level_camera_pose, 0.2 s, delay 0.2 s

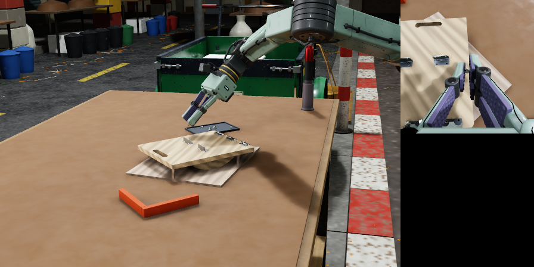R -30 391 1496, -64 68 -35, -47 2 88, 5. Base. Camera 483, -1 28 96, 100 2 0
R492598624436568465453502588005 B500500500

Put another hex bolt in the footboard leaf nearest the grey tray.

R492596623476597497492501600000
